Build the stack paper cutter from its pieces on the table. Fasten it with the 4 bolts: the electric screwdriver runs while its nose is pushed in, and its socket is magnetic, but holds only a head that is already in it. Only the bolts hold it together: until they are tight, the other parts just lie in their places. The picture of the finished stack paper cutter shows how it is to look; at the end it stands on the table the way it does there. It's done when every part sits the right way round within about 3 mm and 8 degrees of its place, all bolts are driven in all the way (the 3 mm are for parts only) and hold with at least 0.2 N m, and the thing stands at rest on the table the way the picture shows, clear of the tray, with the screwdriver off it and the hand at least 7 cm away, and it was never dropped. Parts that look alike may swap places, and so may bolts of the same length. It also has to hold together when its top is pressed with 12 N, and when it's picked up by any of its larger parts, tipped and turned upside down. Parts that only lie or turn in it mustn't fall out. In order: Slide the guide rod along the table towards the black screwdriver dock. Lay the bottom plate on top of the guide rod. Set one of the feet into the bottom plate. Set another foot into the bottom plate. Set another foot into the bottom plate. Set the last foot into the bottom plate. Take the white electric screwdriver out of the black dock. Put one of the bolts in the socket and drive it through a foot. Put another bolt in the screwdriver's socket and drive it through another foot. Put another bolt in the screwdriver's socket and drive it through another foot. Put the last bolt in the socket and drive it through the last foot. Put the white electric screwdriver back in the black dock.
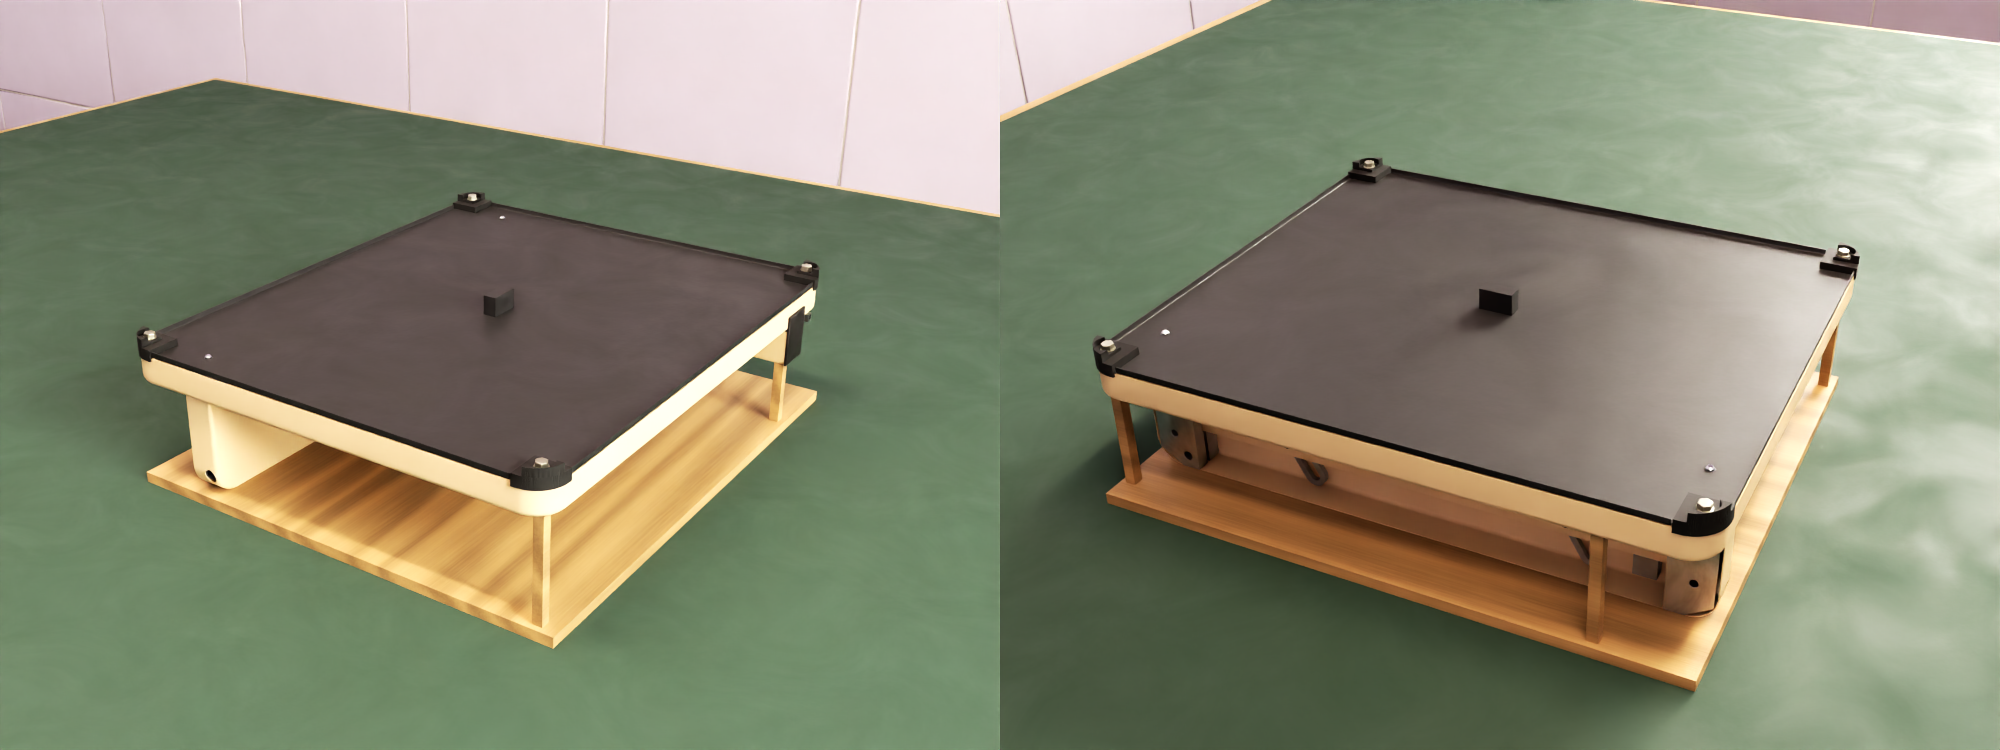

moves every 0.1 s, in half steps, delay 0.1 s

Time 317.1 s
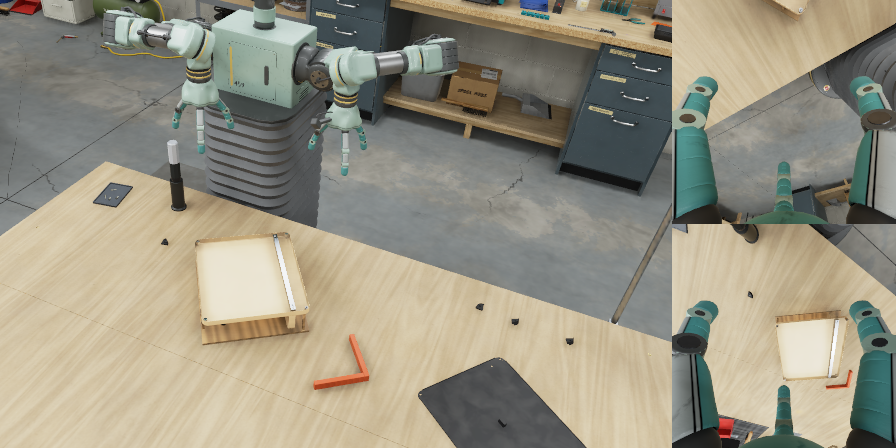C538 R430701596500600500592500462142t500418647i571541647m429541647e375652638 L521710596500600500407500538142t500582647i571459647m429459647e581652631

R499498503 L499498503
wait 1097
B500503500
B498513500
B496527499
B494539499
B494548499
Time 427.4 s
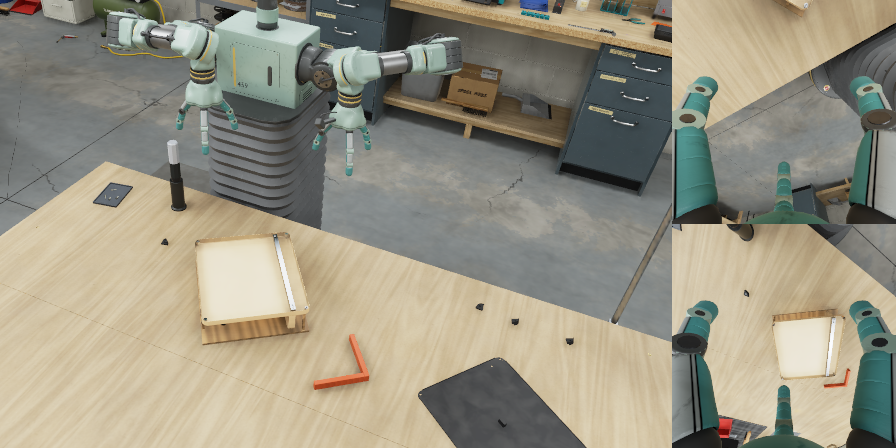C538 R438701595501600500592499461142t500418647i571541647m429541647e384652636 L528710594500600500408500538142t500582647i571459647m429459647e591652629

B493551499
B493549499
B494541499
L488492508 B496530500
B498515500
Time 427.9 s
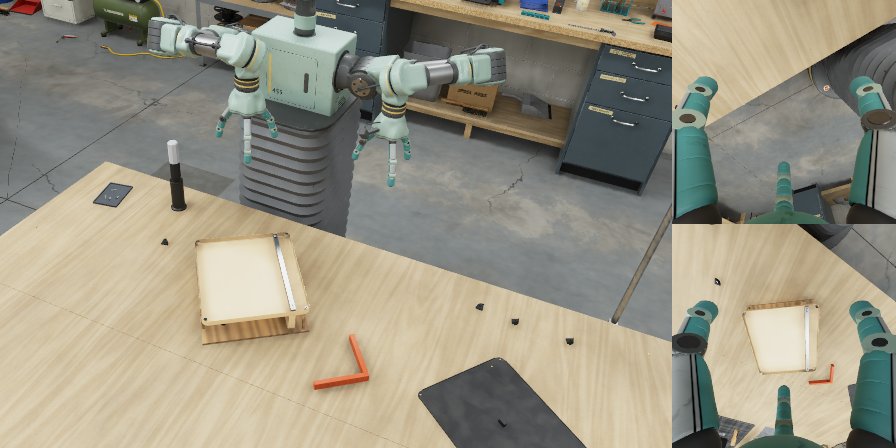C538 R462701588499600500592501461142t500418647i571541647m429541647e405652631 L552710588499600501408499538142t500582647i571459647m429459647e612651622

hold
hold
hold
hold
hold
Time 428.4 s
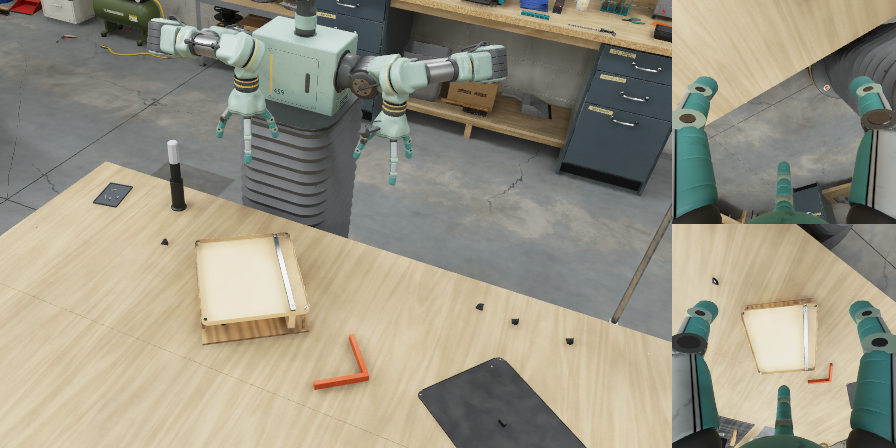C538 R461701588500600500592500461142t500418647i571541647m429541647e406652630 L551710588500600500408500538142t500582647i571459647m429459647e613652622

hold
hold
hold
hold
hold
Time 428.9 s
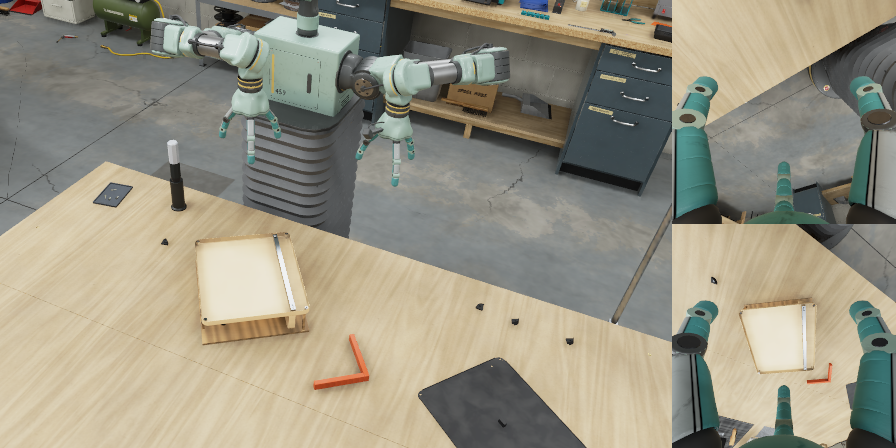C538 R462701588500600500592500461142t500418647i571541647m429541647e406652630 L552710588500600500408500538142t500582647i571459647m429459647e613651622

hold
hold
hold
hold
hold
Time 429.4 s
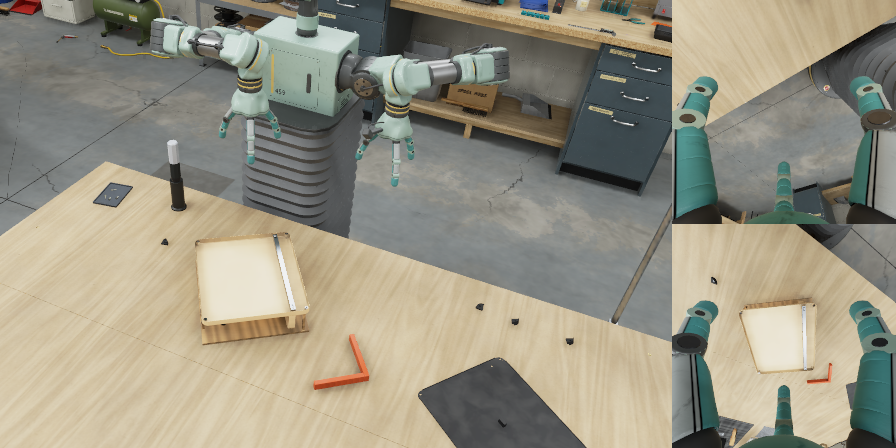C538 R462701588500600500592500461142t500418647i571541647m429541647e406652630 L552710588500600500408499538142t500582647i571459647m429459647e613652622

hold
hold
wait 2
R498490501
R497482497500498500500
R496498486
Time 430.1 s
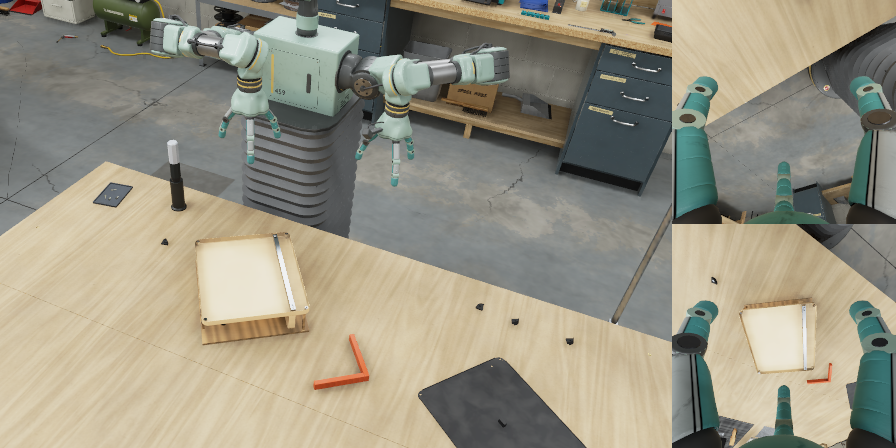C538 R462700588500600500592500461142t500418647i571541647m429541647e407652630 L552710588500600500408500538142t500582647i571459647m429459647e613652622

R495532476500496500500
R494572463500494500500
R491602451
R491618447498494501500
R490626445498494501500
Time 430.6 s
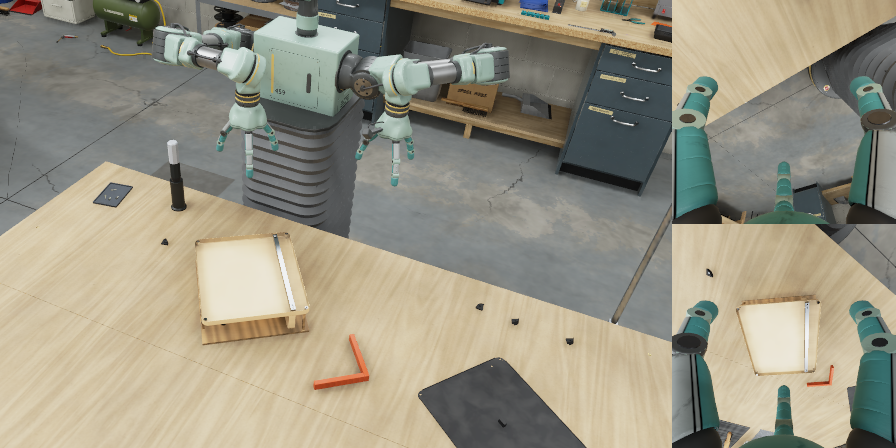C538 R461712580500600501593500464142t500418647i571541647m429541647e408660627 L552710588500600500408500538142t500582647i571459647m429459647e613652622

R490628450498494501500
R486630451497494499500
R486630456497494499500
R485630458497494499500
R489626461500494500500
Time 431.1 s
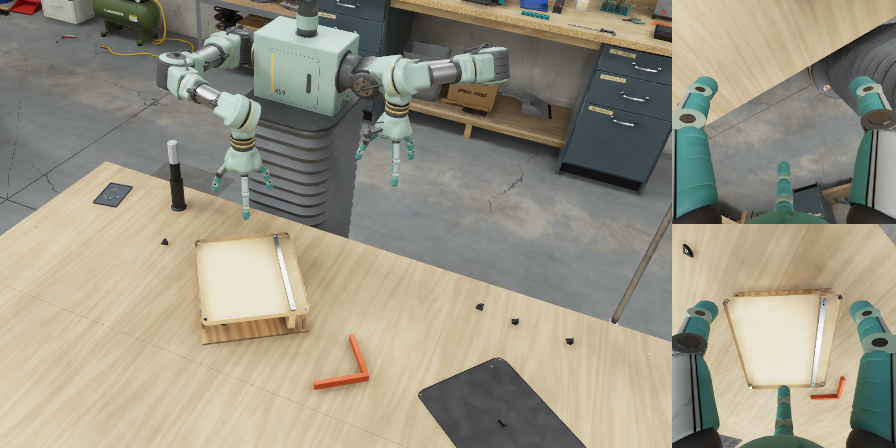C538 R459737571500600500595500468142t500418647i571541647m429541647e410676622 L552710588500600500408500538142t500582647i571459647m429459647e613652622

R490620463500494500500
R494606468
R498590477498496501500
R500572485
R501558493
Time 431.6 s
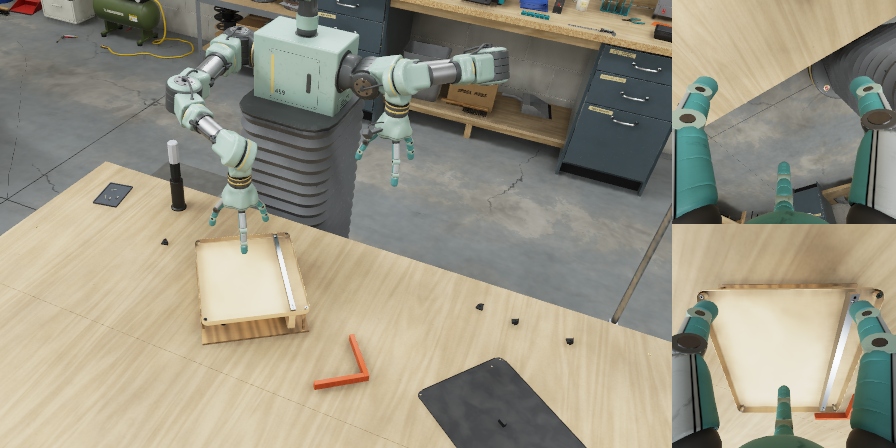C538 R458757564500600501596500471142t500418647i571541647m429541647e415689620 L552710588500600500408500538142t500582647i571459647m429459647e613652622

R501540497
hold
hold
R499502503
hold
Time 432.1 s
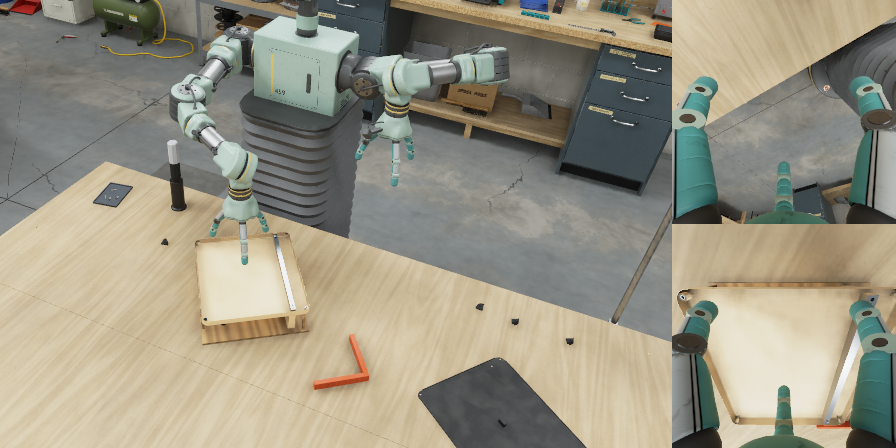C538 R458763564500600500596500471142t500418647i571541647m429541647e417693620 L552710588500600500408500538142t500582647i571459647m429459647e613652622

hold
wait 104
R499502503
R499516503
R500530504
R500542504
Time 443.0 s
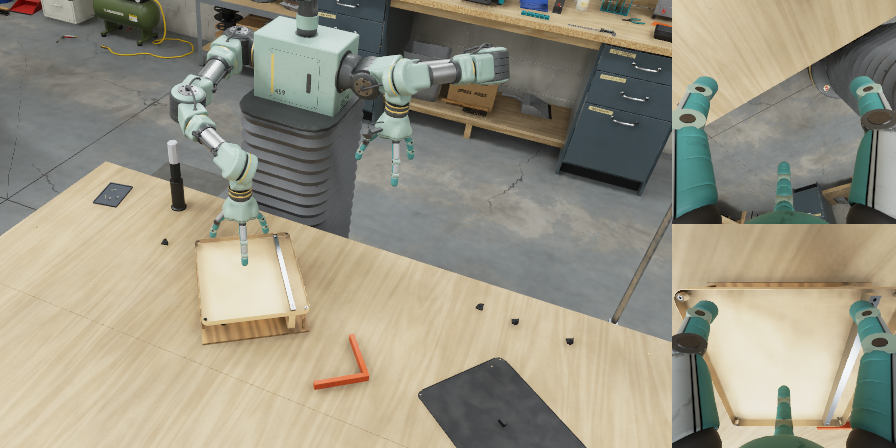C538 R458765564500600500596500471142t500418647i571541647m429541647e417694620 L552710588500600500408500538142t500582647i571459647m429459647e613652622

R500540513
R498532534500502500500
R496520553499508498500
R496510563499516498500
R500508577502524499500
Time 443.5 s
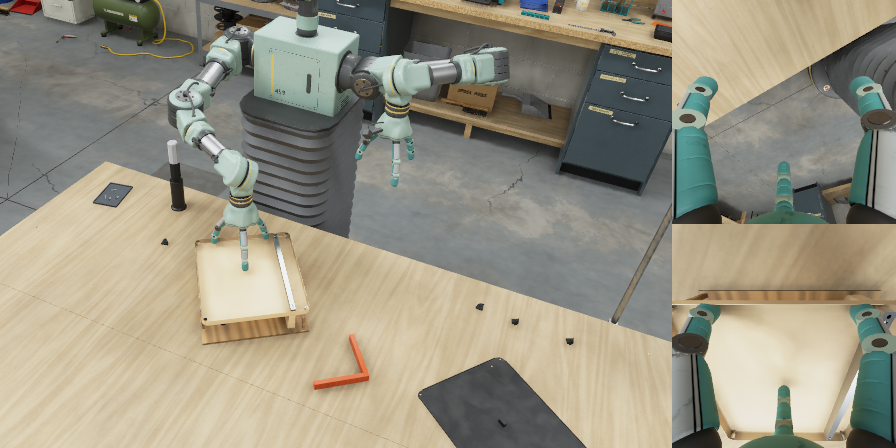C538 R458770567500600498595500470142t500423648i568543647m429541647e413698621 L552710587500600501408499538142t500582647i571459647m429459647e613652622

R506504585504530498500t500494498
R510502592504532498500t500493497i504498499
R514502597504532498500t500491497i506498499
R516502596504532498500t500489496i507497498
R518502595504530498500t500489496
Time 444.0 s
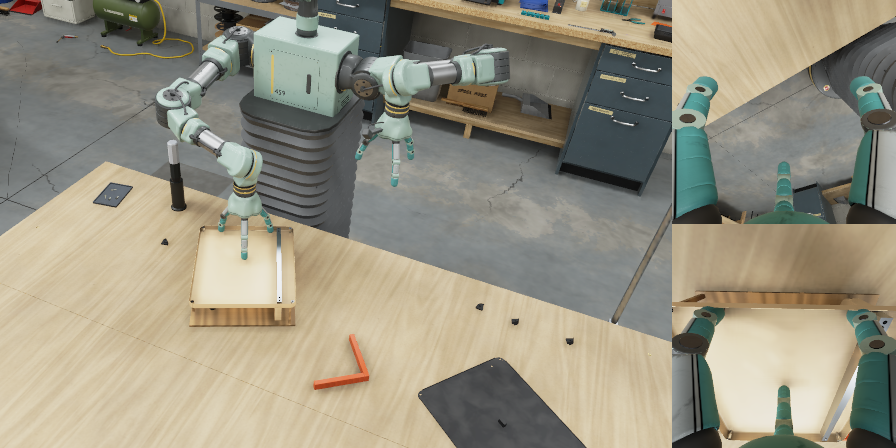C538 R460771580500600498589500455142t500423648i566543648m429541647e405699625 L552710588500600500408500538142t500582647i571459647m429459647e613652623

R519500595504528498500t500489496i509497497
R520498592504526498500t500489496i510497497
R520498586504524498500t500489496i511498497
R519498575504520500500t500490496
R515498561504516500500t500491495i511498496
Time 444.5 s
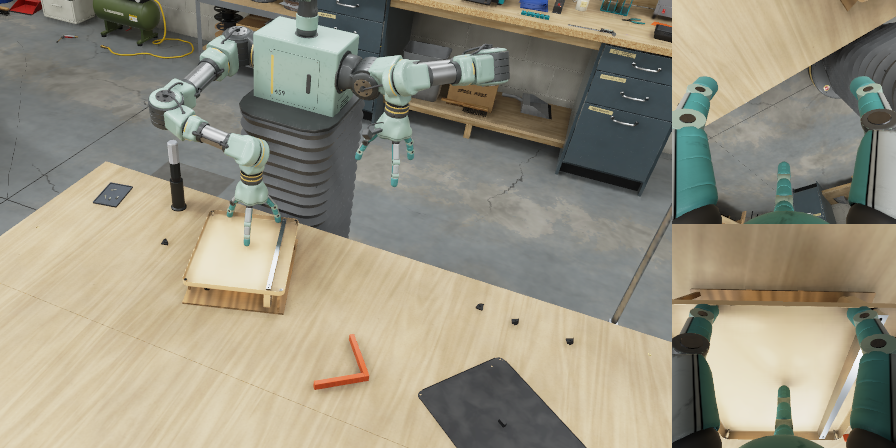C538 R463771594500600498582499443142t500417647i569541647m429541647e401701627 L552710587500600501408500538142t500582647i571459647m429459647e613652623

R510498541i510498496
R506498523504504500500t500493496i511498496
R502500504504496500500i511498496
R500498485503492501500i511498496
R498498472502492499500t500496498i511498496
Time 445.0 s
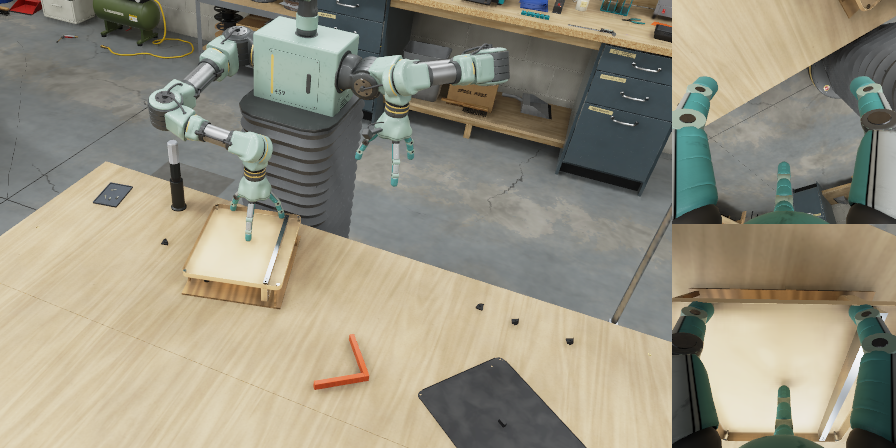C538 R464771596500600500581500441142t500412643i571541647m429541647e401702627 L552710588500600500408500538142t500582647i571459647m429459647e613652623

R498498463t500503502
R497498460t500506503
R497498464t500506503i498501501
Rt500504502i493502503
Ri492502503
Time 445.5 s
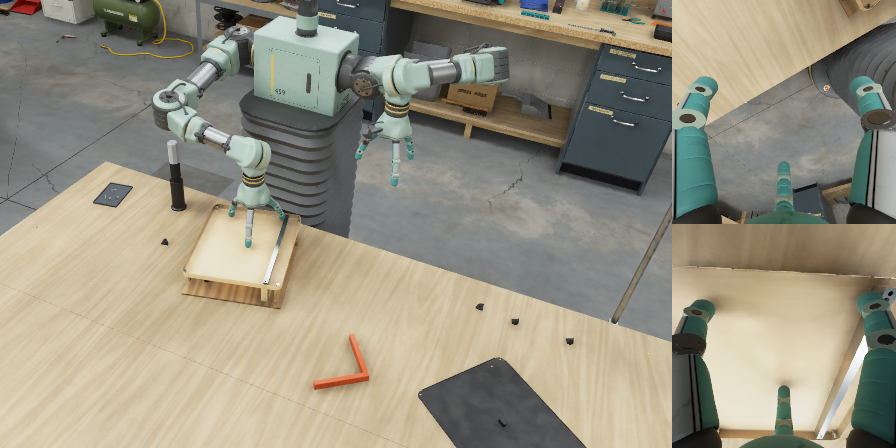C538 R464771590500600500582500443142t500417646i577540645m429541647e404701626 L552710588500600500408500538142t500582647i571459647m429459647e613652622

Ri494501502
hold
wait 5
R499494503
R499482503
R499468503
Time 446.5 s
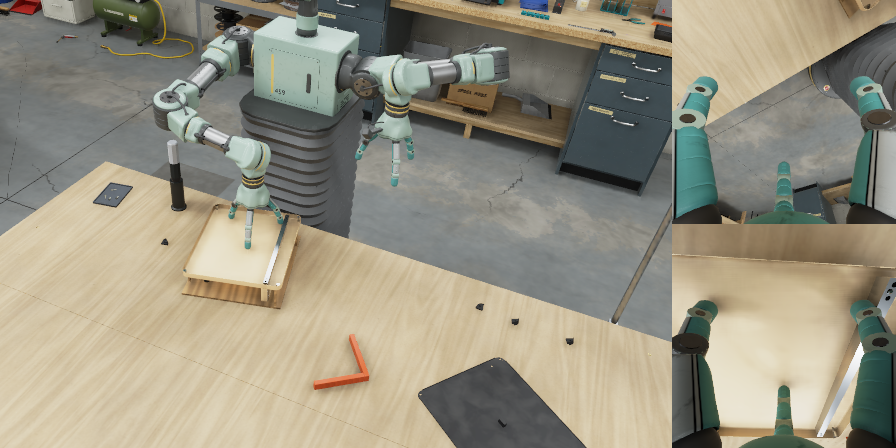C538 R464771589500600500582500443142t500418647i572541646m429541647e404701626 L552710588500600500408500538142t500582647i571459647m429459647e613652622

R499450503
R499442503
R499444503
R499454503
R499470503
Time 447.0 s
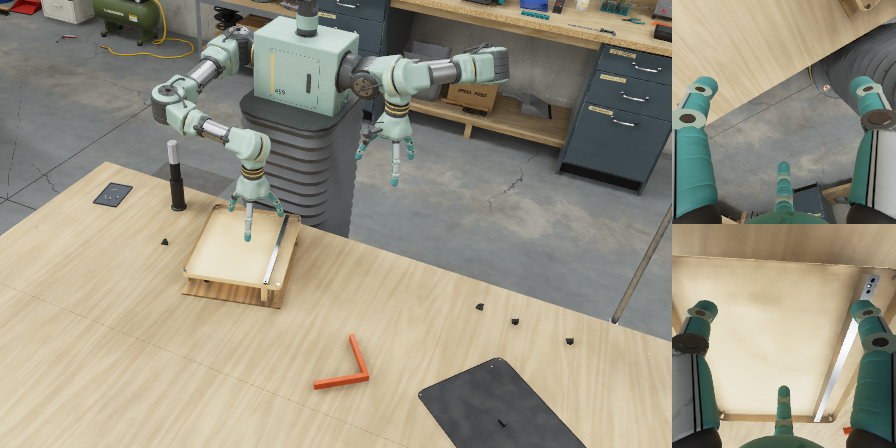C538 R464762589500600500582500443142t500418647i572541646m429541647e403695625 L552710588500600500408500538142t500582647i571459647m429459647e613652622

hold
hold
hold
hold
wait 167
B499502499
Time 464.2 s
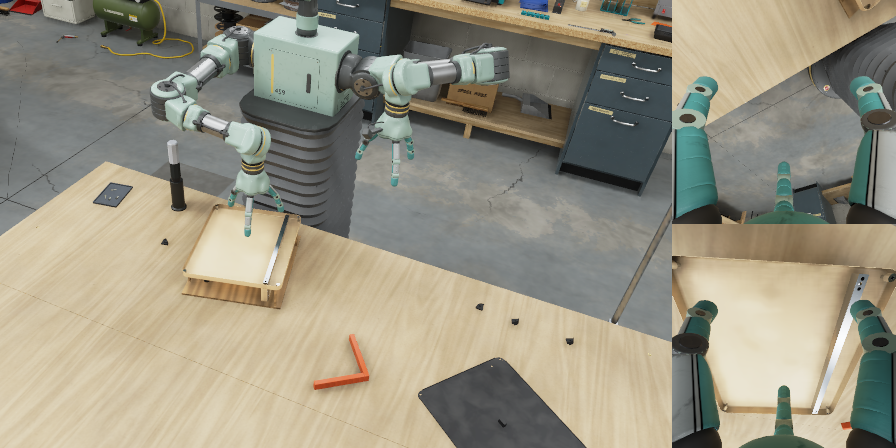C538 R464760589500600500582500443142t500418647i572541646m429541647e403694625 L552710588500600500408500538142t500582647i571459647m429459647e613652622

B497506495
B494513490
B490520484
B487527480
B484533475
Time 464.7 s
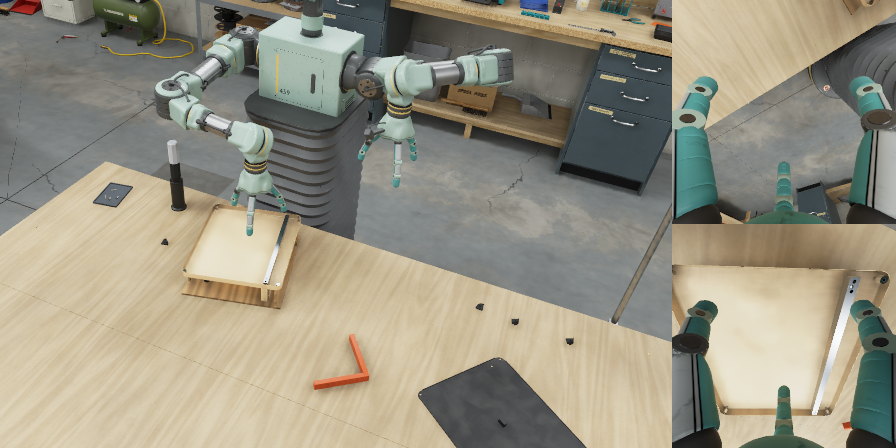C538 R467760591500600500580500440142t500418647i572541646m429541647e409694629 L555710586500600500409500542142t500582647i571459647m429459647e619652618

B481539470
B479544465
B477550462
B475554459
B473558456
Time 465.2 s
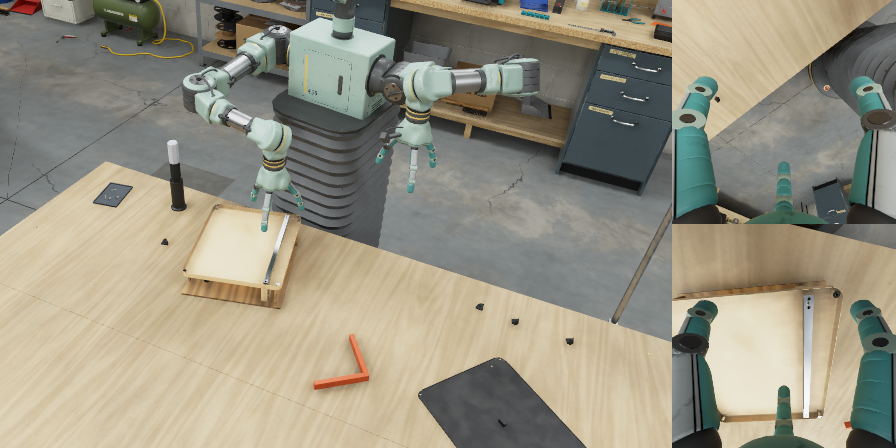C538 R480760596500600500572500430142t500418647i572541646m429541647e427694641 L567710580500600500415500553142t500582647i571459647m429459647e634652604

B472562453
B470565451
B469567449
B469568448
B469569448
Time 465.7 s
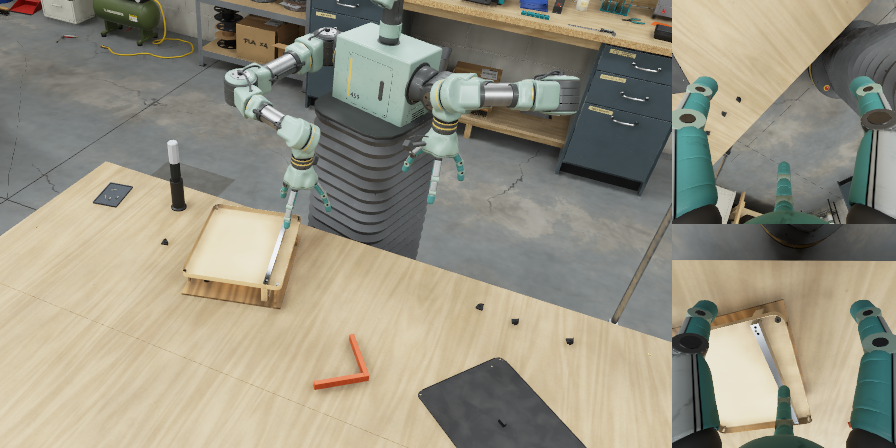C538 R500760599500600500558500419142t500418647i572541646m429541647e455694653 L583710568500600500426500567142t500582647i571459647m429459647e652652580

B469569448
B470568448
B470566449
B471564451
B472561454
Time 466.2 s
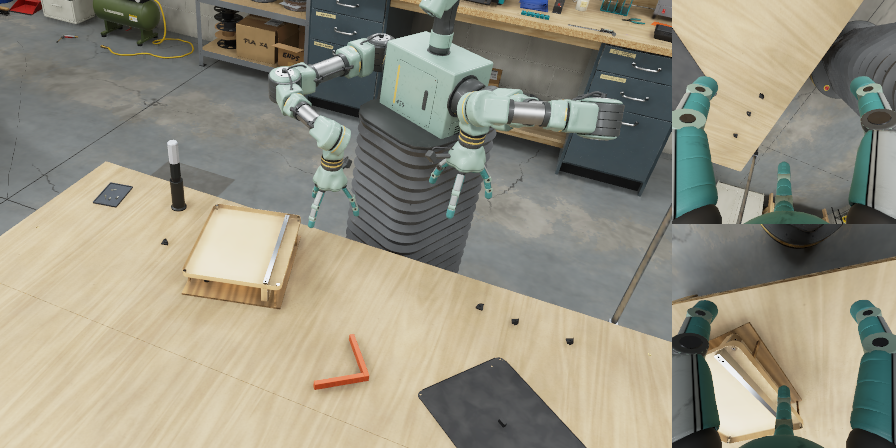C538 R520760599500600500543500409142t500418647i572541646m429541647e485694661 L595710553500600501439500579142t500582647i571459647m429459647e665651553

B474557457
B475553460
B477549463
B480543466
B482537471
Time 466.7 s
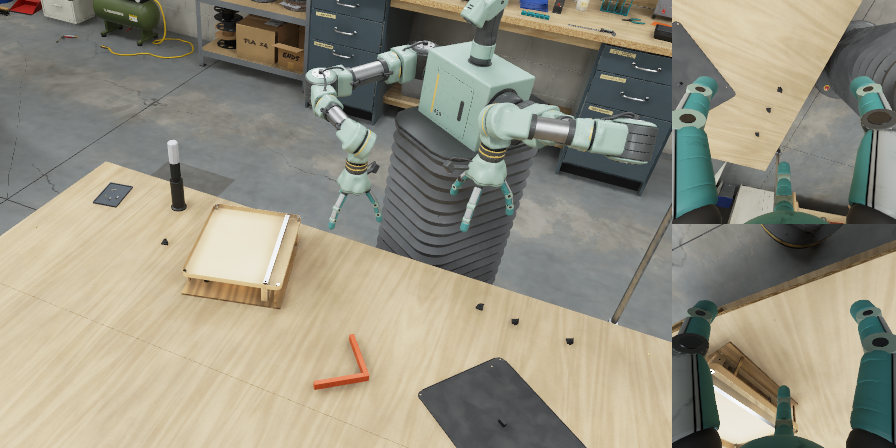C538 R535760597500600500529500404142t500418647i572541646m429541647e510694663 L604710541500600501451499587142t500582647i571459647m429459647e672651530

B485531476
B488525481
B491519486
B494512491
hold
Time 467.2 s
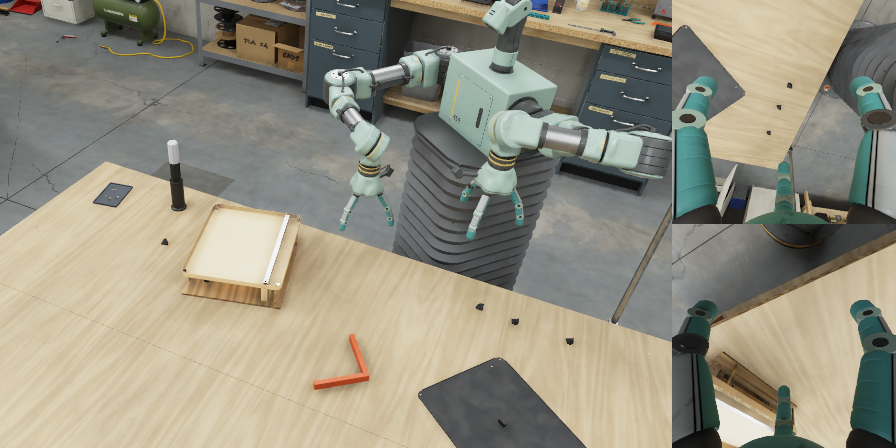C538 R542760595500600500523500403142t500418647i572541646m429541647e521694663 L607710534500600501457499590142t500582647i571459647m429459647e675651520

hold
hold
hold
hold
hold
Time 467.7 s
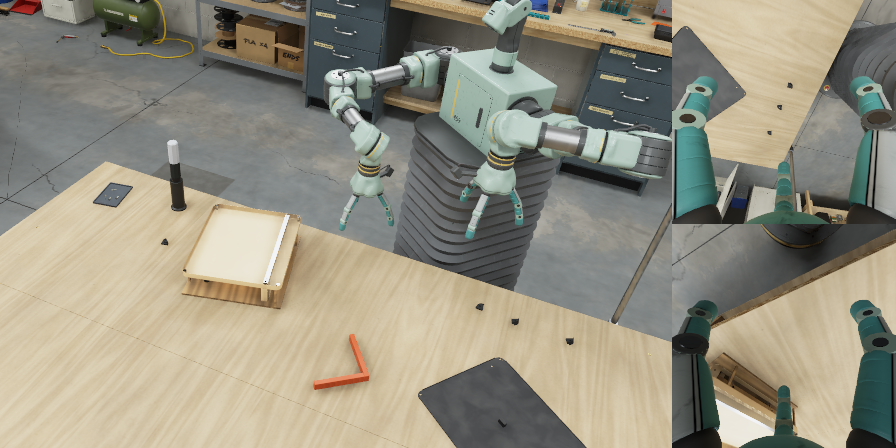C538 R541760595500600500523500403142t500418647i572541646m429541647e521694662 L606710535500600500457500590142t500582647i571459647m429459647e675652520

hold
hold
hold
hold
hold
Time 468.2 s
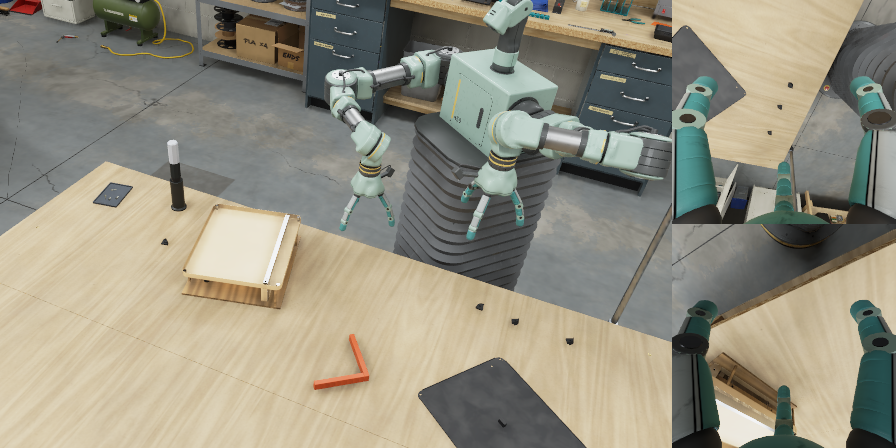C538 R542760595500600500523500403142t500418647i572541646m429541647e521694662 L606710535500600500457500590142t500582647i571459647m429459647e675652520

hold
hold
hold
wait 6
L501496497500496500500
L502496490501492502500
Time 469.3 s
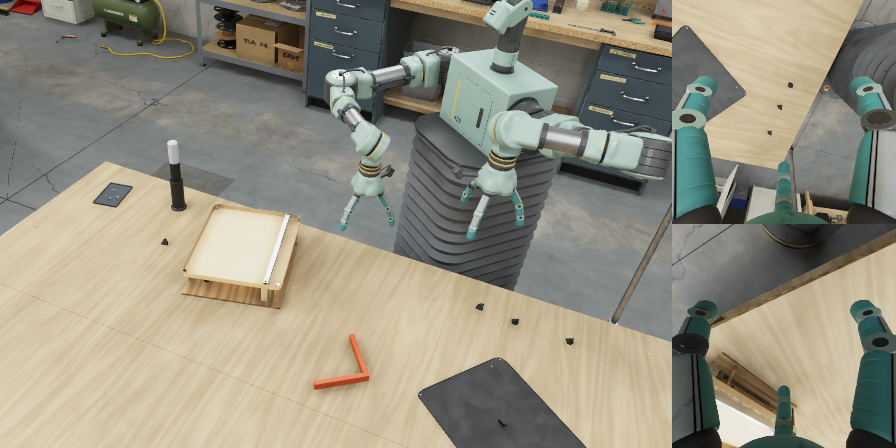C538 R542760595500600500523500403142t500418647i572541646m429541647e521694662 L607710535500600501457500590142t500582647i571459647m429459647e675652520

L502496481502488504500
L503496472503482505500e515510500
L505496463503478507500
L505498454503472507500e523514503
L507500444504468509500e527520501
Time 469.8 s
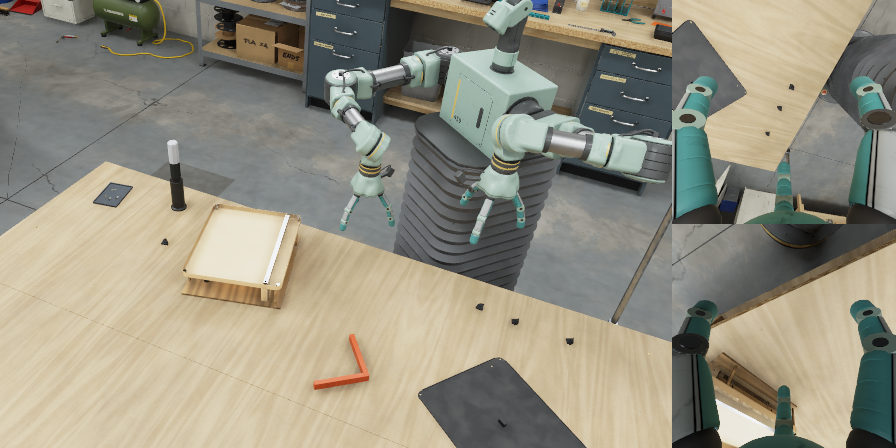C538 R542760595500600500523500403142t500418647i572541646m429541647e521694662 L607710530497600502448497586142t500582647i571459647m429459647e679655519

L510502436507462510500
L513506428507458510500e530530499
L517512422509454511500
L521518416509452511500e529540500
L523526412511450510500
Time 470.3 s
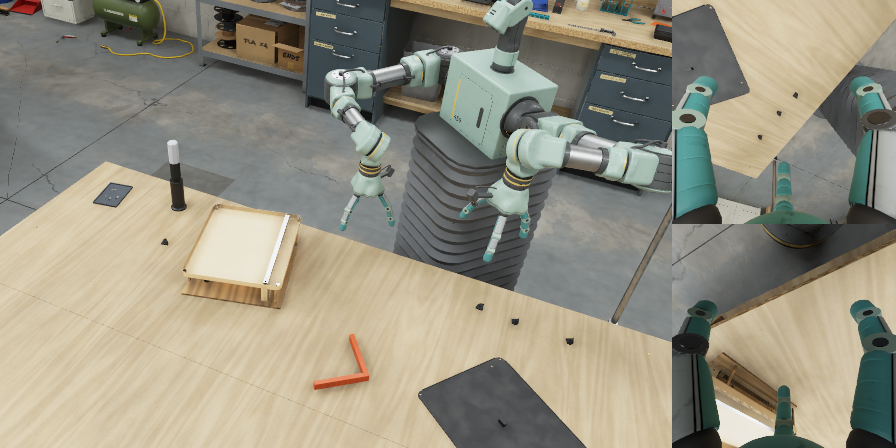C538 R542760595500600500523500403142t500418647i572541646m429541647e521694662 L608711517489599506429489569142t500582647i571459647m429459647e685662519

L524534409513448509500
L526542409514448507500
L527550410516448506500e509558491
L526558413515448504500e502564490
L525566416517450503500e494570487
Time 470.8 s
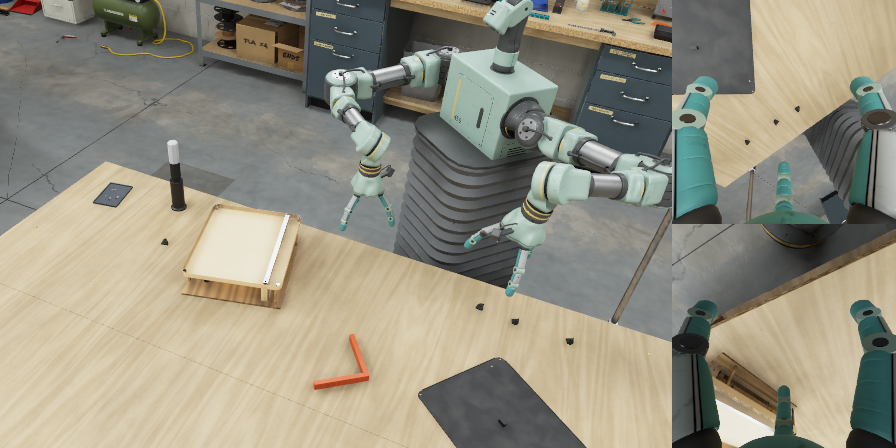C538 R542760595500600500523500403142t500418647i572541646m429541647e521694662 L612719499481598510411479540142t500582647i571459647m429459647e689671519

L520572420515452500500
L518576425516454497500e477568484
L514578430515454495500
L510578436513456494500e463562482
L507576439511460491500e456554481
